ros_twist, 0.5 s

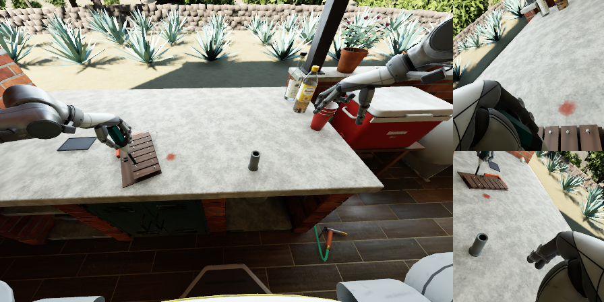R 539 -378 281, 0 0 -100, 64 77 0, 104, tips 9 -10 133, 26 112 135, 7 112 136, -11 43 71. L 569 372 163, 1 -2 -100, -85 53 -1, 25, tips 15 -29 133, 25 -68 135, 7 -72 135, -11 -67 131. Base. Camera 135 -3 550, 69 -3 -72, -4 -100 0

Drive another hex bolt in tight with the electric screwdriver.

right_twist: {linear: {x: 0.000, y: 0.000, z: 0.000}, angular: {x: 0.00, y: 0.00, z: 0.00}}
right_gripper: {position: 0.103}
right_thumb: {thumb_x: 0.000, thumb_y: 0.000, thumb_z: 0.000}
right_index: {index_x: 0.000, index_y: 0.000, index_z: 0.000}
right_middle: {middle_x: 0.000, middle_y: 0.000, middle_z: 0.000}
right_ring: {ring_x: 0.000, ring_y: 0.000, ring_z: 0.000}
left_twist: {linear: {x: -0.002, y: -0.003, z: -0.001}, angular: {x: 0.00, y: -0.05, z: 0.00}}
left_gripper: {position: 0.010}
left_thumb: {thumb_x: 0.000, thumb_y: 0.000, thumb_z: 0.000}
left_index: {index_x: 0.000, index_y: 0.000, index_z: 0.000}
left_middle: {middle_x: 0.000, middle_y: 0.000, middle_z: 0.000}
left_ring: {ring_x: 0.000, ring_y: 0.000, ring_z: 0.000}
cmd_vel: {linear: {x: 0.000, y: 0.000}, angular: {z: 0.000}}
